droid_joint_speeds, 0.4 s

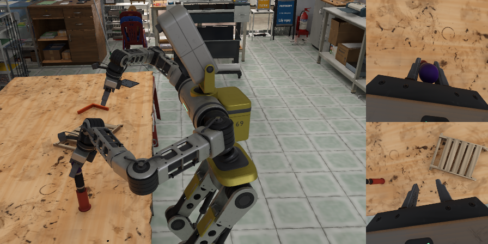R joints 120 71 -97 123 -91 90 -123, 418 -290 1048, 42 -4 -91, -10 -100 0, 44. L joints 82 28 -77 95 62 -81 48, 545 59 936, 45 -14 -88, -31 -95 0, 32. Torso joints 356. Base. Camera 372 1130 1664, -19 -86 -47, -97 23 -2

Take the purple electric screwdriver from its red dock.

[0.01, -0.01, 0.01, -0.01, 0.01, 0.01, -0.01, 0.60, 0.17, -0.02, 0.08, -0.02, 0.16, -0.14, -0.03, 1.00, -0.007, 0.000, 0.000, 0.000]
